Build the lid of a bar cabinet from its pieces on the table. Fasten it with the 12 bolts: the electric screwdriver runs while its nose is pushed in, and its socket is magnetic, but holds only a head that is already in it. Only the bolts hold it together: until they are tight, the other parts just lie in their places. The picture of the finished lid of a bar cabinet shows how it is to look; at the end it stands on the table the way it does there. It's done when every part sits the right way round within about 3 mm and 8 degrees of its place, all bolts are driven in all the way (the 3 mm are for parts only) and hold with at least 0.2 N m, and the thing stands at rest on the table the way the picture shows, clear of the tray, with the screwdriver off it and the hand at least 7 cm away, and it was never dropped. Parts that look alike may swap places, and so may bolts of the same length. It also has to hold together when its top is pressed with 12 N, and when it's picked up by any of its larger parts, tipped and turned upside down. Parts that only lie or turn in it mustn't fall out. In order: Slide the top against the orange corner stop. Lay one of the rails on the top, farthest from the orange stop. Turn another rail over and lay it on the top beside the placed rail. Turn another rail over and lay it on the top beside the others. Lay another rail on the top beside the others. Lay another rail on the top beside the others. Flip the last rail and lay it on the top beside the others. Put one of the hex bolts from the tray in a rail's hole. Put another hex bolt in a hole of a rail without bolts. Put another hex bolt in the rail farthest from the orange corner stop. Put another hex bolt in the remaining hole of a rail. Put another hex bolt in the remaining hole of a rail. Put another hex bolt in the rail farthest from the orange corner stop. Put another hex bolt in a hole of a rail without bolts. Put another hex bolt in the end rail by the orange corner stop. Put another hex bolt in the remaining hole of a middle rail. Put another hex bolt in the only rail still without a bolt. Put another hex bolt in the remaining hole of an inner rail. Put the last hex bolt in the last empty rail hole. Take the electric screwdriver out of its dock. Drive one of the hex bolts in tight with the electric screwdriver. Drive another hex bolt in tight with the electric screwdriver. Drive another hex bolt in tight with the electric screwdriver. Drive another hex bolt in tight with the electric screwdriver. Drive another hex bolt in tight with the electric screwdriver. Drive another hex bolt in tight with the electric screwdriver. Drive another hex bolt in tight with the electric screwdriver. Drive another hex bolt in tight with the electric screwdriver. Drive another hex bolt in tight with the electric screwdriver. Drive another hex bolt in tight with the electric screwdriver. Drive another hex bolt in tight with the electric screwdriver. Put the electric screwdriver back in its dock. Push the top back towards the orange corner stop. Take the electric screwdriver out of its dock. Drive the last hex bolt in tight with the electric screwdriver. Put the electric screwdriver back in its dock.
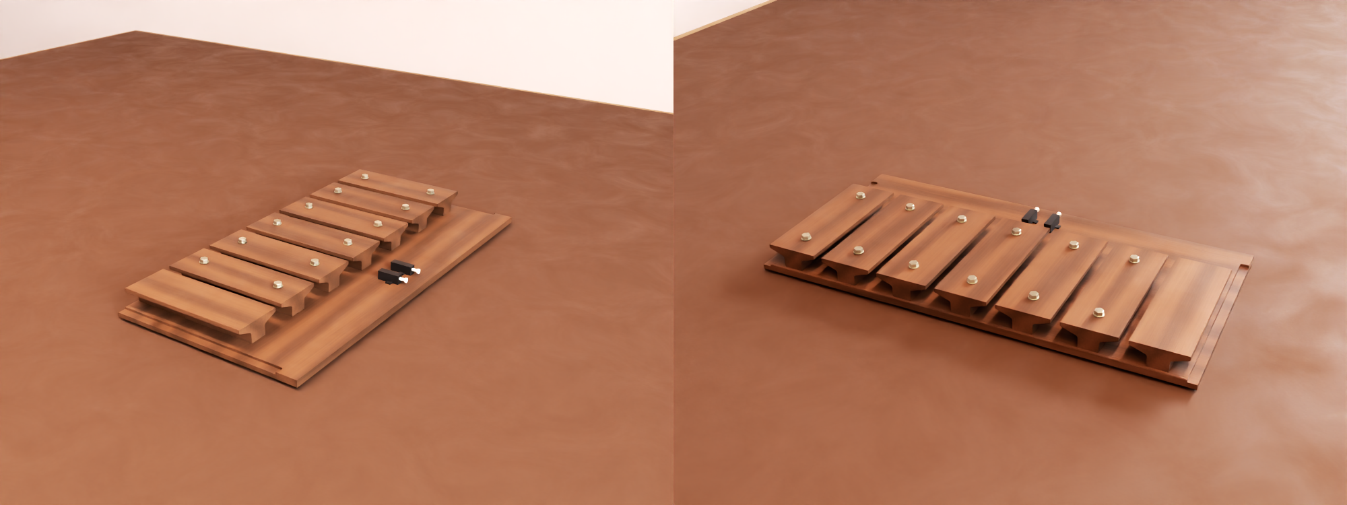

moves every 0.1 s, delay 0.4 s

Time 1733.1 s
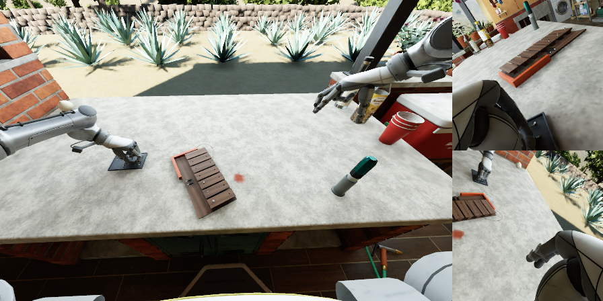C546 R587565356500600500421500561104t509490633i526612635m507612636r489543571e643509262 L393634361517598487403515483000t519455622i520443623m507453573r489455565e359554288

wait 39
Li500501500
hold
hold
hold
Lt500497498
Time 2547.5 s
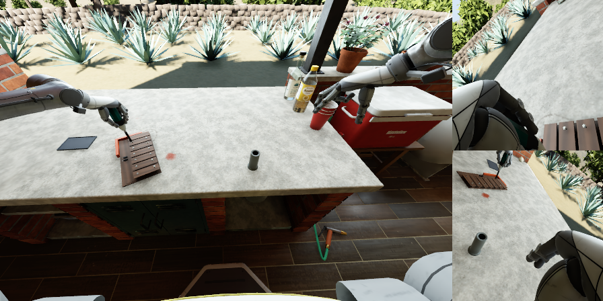C546 R587566356500600500421500562104t509490633i526612635m507612636r489543571e643509263 L381598389495599511451507413023t515468634i525434635m506426636r489436631e354535277

Lt506473490r501505498
Lt506473490
Lt506473490
Lt506473490
Lt506473490
Lt506473490
Lt506473490
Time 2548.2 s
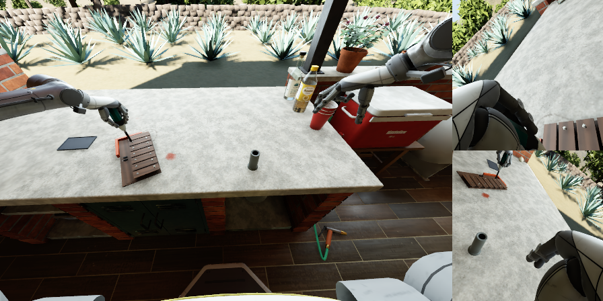C546 R587566356500600500421500562104t509490633i526612635m507612636r489543571e643509263 L381598389495599511451507413023t515468634i525434635m506426636r488436631e353535278

Lt506473490
Lt506473490
Lt506473490
Lt506473490
Lt506473490
Lt506473490r500505498
Lt506473490
Lt506473490
Lt506473490
Lt506473490
Lt506473490
Lt506473490
Lt506473490
Lt506473490
Lt506473490
Lt506473490
hold
hold
hold
hold
hold
hold
hold
Lr501504498
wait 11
L500499499r501504499
L500497499
L501497499
L502497499500500500500
hold
hold
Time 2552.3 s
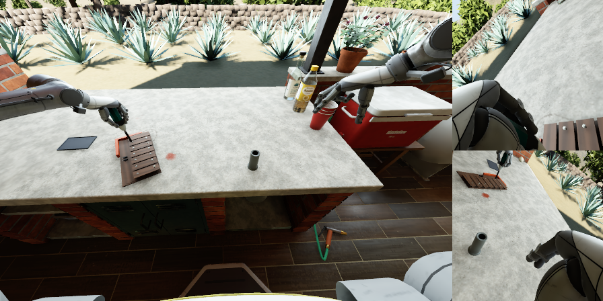C546 R587566356500600500421500562104t509490633i526612635m507612636r489543571e643509263 L381598389495599511451507413023t516468633i525433635m506426636r488435631e353535278

L501498499
L501500499
hold
L500501498
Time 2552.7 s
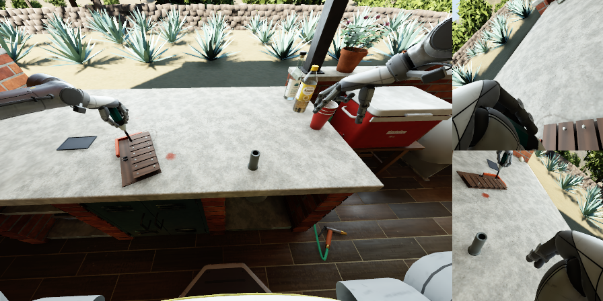C546 R587566356500600500421500562104t509490633i526612635m507612636r489543571e643509262 L381598389496599510451507413023t516468634i525433635m506426636r489435631e354535277

hold
L500501499
hold
hold
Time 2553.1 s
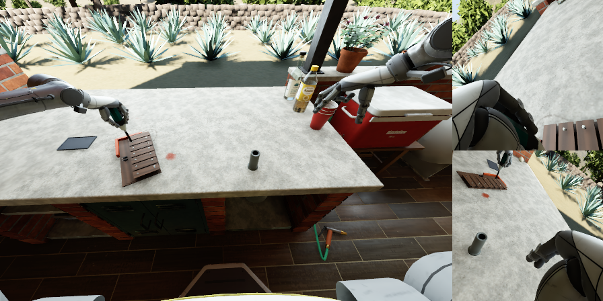C546 R587566356500600500421500562104t509490633i526612635m507612636r489543571e643509262 L382598389495599510451507413023t516468633i525433635m506426636r489435631e354535278

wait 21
Lr500504499
hold
hold
hold
hold
hold
hold
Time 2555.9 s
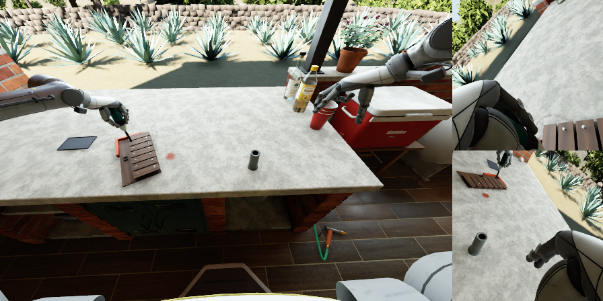C546 R587566356500600500421500562104t509490633i526612635m507612636r489543571e643509263 L381598389495599511451507413023t516468633i525433635m506426636r488435631e354535278

hold
hold
hold
hold
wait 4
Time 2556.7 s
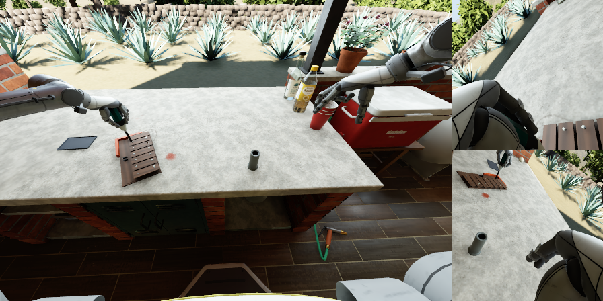C546 R587566356500600500421500562104t509490633i526612635m507612636r489543571e643509263 L381598389495599511451507413023t516468633i525433635m506426636r488435631e354535278

hold
L500500499
L500498499
L500497498
L501497498
L502497498
hold
L501498499r500505498
L501499499
L500500499
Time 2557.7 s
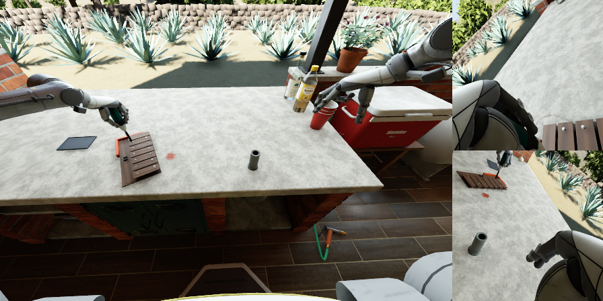C546 R587566356500600500421500562104t509490633i526612635m507612636r489543571e643509262 L382598389495599510451507413023t516468633i525433635m506426636r488435631e354535277

L500500499r501504499
L500501499
hold
hold
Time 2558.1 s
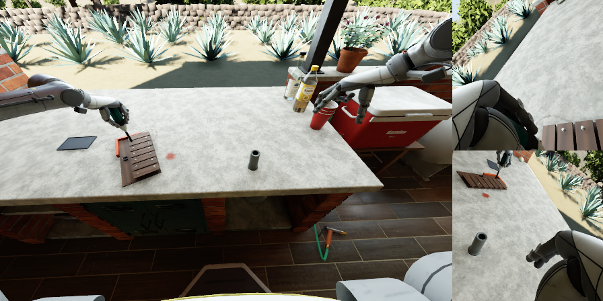C546 R587566356500600500421500561104t509490633i526612635m507612636r489543571e643509262 L382598389496599510451507413023t516468633i525433635m506426636r488436631e354535277

hold
hold
hold
hold
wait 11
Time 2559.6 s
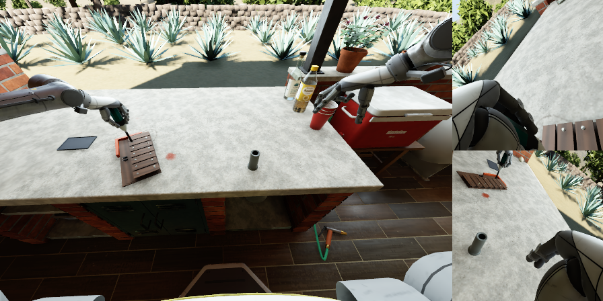C546 R587566356500600500421500562104t509490633i526612635m507612636r489543571e643509263 L382598389495599511451507413023t516468633i525433635m506426636r488435631e353535278

hold
hold
hold
Lm500515494
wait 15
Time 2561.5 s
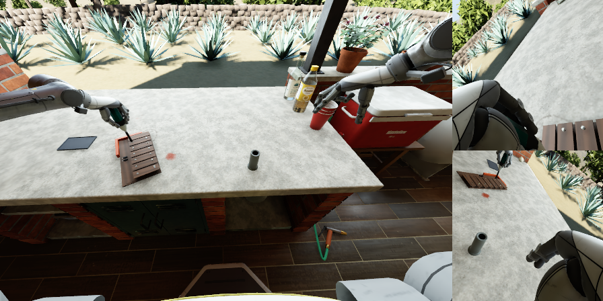C546 R587566356500600500421500562104t509490633i526612635m507612636r489543571e643509263 L382598389495599511451507413023t516468633i525433635m506426636r488435631e353535278

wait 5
L500502499e501498503
hold
L500503499
L500504499
L500503499
L500504499
hold
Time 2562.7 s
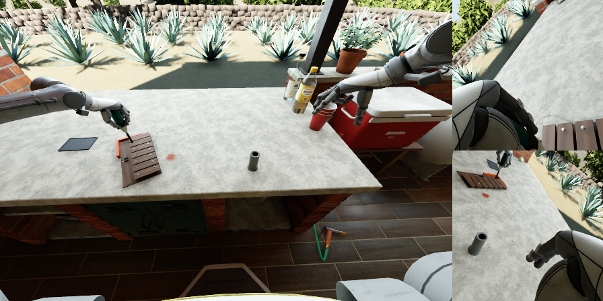C546 R587567356500600500421500561104t509490633i526612635m507612636r489543571e643509263 L382600389495599511451507413023t516468633i525433635m506426636r488436631e353536278

hold
hold
L500503498
hold
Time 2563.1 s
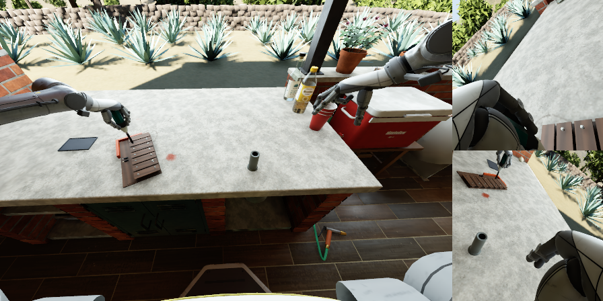C546 R587567356500600500421500562104t509490633i526612635m507612636r489543571e643509263 L382601389495599511450507413023t516468633i525433635m506426636r488436631e353536278

L499502499
hold
hold
L500502499m499515495
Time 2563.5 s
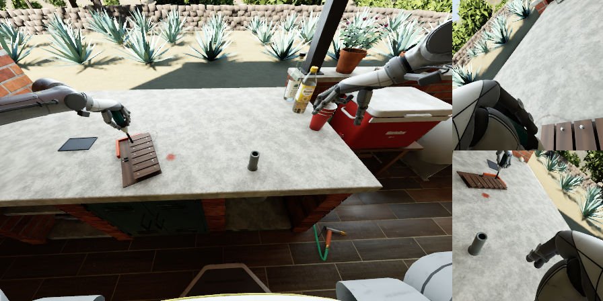C546 R587567356500600500421500562104t509490633i526612635m507612636r489543571e643509263 L382601389495599511450507413023t516468633i525433635m506426636r488436631e353536278

hold
hold
Lt505474490
hold
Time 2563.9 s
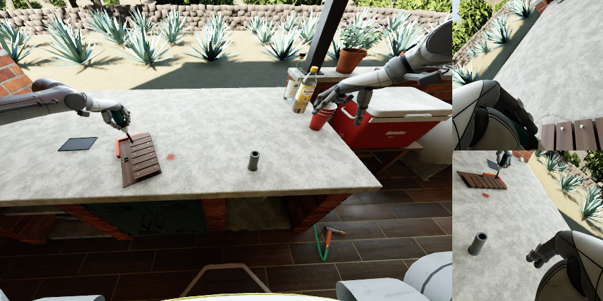C546 R587567356500600500421500562104t509490633i526612635m507612636r489543571e643509263 L382601389495599511451507413023t516468633i525433635m506426636r488436631e353536278

Lr501505498
Li499510496
hold
hold
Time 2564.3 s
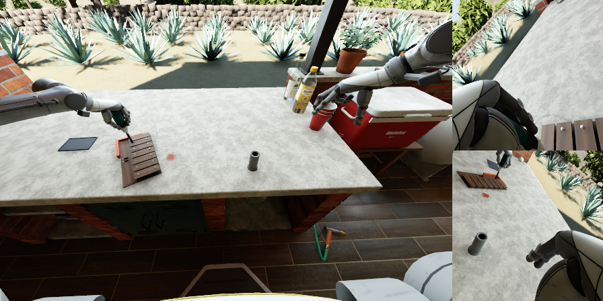C546 R587567356500600500421500561104t509490633i526612635m507612636r489543571e643509263 L382601389495599511451507413023t516468633i525433635m505426636r488436631e353536278

Li498509497
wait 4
Lt504474491
Lt504474491
Lt504474491
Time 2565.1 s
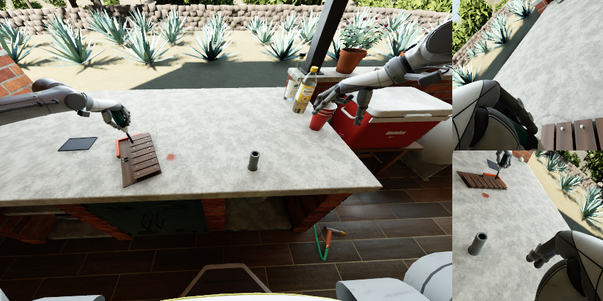C546 R587567356500600500421500562104t509490633i526612635m507612636r489543571e643509263 L382601389495599511451507413022t516468633i525433635m505426636r488436631e353536278

Lt504474491
Lt504474490
Lt504474490
Lt504474491m501515495
Lt504474491
Lt504474491
Lt504474490r500504498
Lt504474490
Lt504474490
Lt504474490
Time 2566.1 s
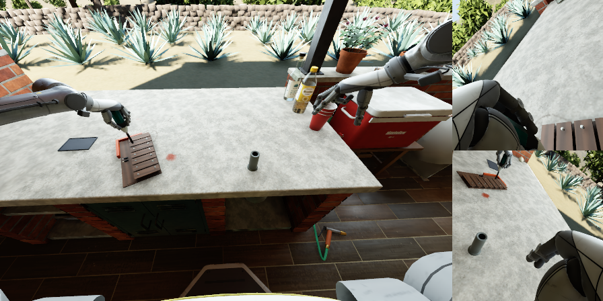C546 R587567356500600500421500562104t509490633i526612635m507612636r489543571e643509263 L382601389495599511451507413023t516468633i525433635m506426636r489435631e353536278

Lt504474490
Lt504474491
Lt504474491r501503499
Lt504474491
Lt504474490m500515494
Lt504474490
Lt504474490
Lt504474491
Lt504474491
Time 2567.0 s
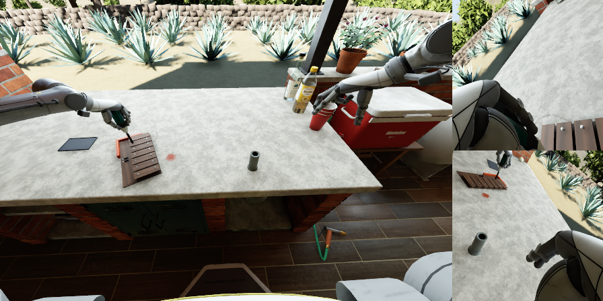C546 R587567356500600500421500562104t509490633i526612635m507612636r489543571e643509263 L382601389495599511451507413023t516468633i525433635m506426636r488435631e353536278

Lt504474491
Lt504474491
L500502499t504474491
L500503499t504474491
L499504499t504474491
L499504499t504474491
Lt504474491
L500504498t504474491
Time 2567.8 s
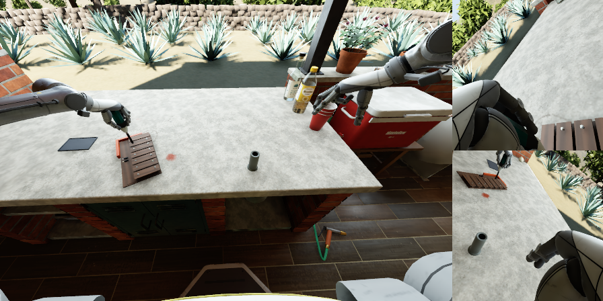C546 R587567356500600500421500562104t509490633i526612635m507612636r489543571e643509263 L382601389495599511451507413023t516468633i525433635m506426636r488435631e354536278

Lt504474491
Lt504474491
Lt504474491
Lt504474491
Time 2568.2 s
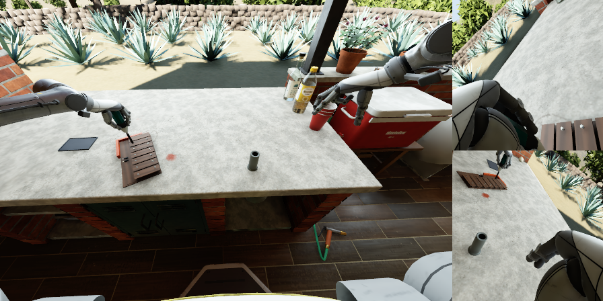C546 R587567356500600500421500562104t509490633i526612635m507612636r489543571e643509263 L382602389495599511451507413023t516468633i525433635m506426636r488435631e353537278

Lt504474491
Lt504474491
Lt504474491
Lt504474491
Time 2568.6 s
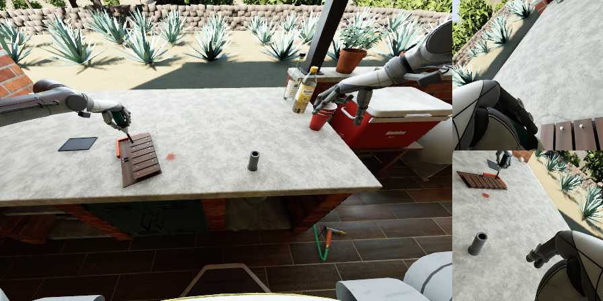C546 R587567356500600500421500562104t509490633i526612635m507612636r489543571e643509263 L382602389495599511451507413023t516468633i525433635m506426636r488435631e353537278

Lt504474491
Lt504474491
L499503499t504474491
L499504498t504474491
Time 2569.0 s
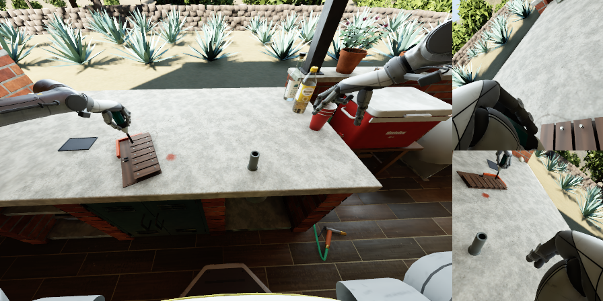C546 R587567356500600500421500562104t509490633i526612635m507612636r489543571e643509263 L382602389495599511451507413023t516468633i525433635m506426636r488435631e353537278

L500504498t504474491
L500504498t504474491
Lt504474491
L500504499t504474491
